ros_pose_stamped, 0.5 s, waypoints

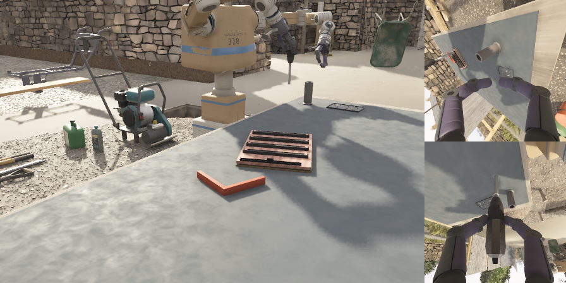R 451 -151 1032, 27 51 -82, -87 50 3, 22, tips 0 -19 146, 0 20 146. L 450 203 932, 19 -69 -69, 17 72 -67, 10, tips 0 14 130, 0 -13 130. Base. Camera 1171 -1680 1196, -56 76 -33, 80 59 0
right_pose: {position: {x: 0.4509, y: -0.1514, z: 1.0318}, orientation: {x: -0.473, y: 0.828, z: 0.162, w: 0.253}}
right_gripper: {position: 0.0224}
right_thumb: {thumb_x: 0.0000, thumb_y: -0.0186, thumb_z: 0.1455}
right_index: {index_x: 0.0000, index_y: 0.0204, index_z: 0.1456}
left_pose: {position: {x: 0.4497, y: 0.2026, z: 0.9321}, orientation: {x: 0.046, y: 0.919, z: -0.372, w: 0.120}}
left_gripper: {position: 0.0099}
left_thumb: {thumb_x: 0.0000, thumb_y: 0.0135, thumb_z: 0.1302}
left_index: {index_x: 0.0000, index_y: -0.0130, index_z: 0.1304}
base: {forward: 0.0000, left: 0.0000, turn_left: 0.000}

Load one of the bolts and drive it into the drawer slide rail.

right_pose: {position: {x: 0.4510, y: -0.1507, z: 1.0322}, orientation: {x: -0.473, y: 0.828, z: 0.162, w: 0.253}}
right_gripper: {position: 0.0084}
right_thumb: {thumb_x: 0.0000, thumb_y: 0.0127, thumb_z: 0.1293}
right_index: {index_x: 0.0000, index_y: -0.0252, index_z: 0.1150}
left_pose: {position: {x: 0.4503, y: 0.2027, z: 0.9318}, orientation: {x: 0.046, y: 0.919, z: -0.373, w: 0.120}}
left_gripper: {position: 0.0095}
left_thumb: {thumb_x: 0.0000, thumb_y: 0.0131, thumb_z: 0.1294}
left_index: {index_x: 0.0000, index_y: -0.0132, index_z: 0.1309}
base: {forward: 0.0256, left: 0.0209, turn_left: -0.179}
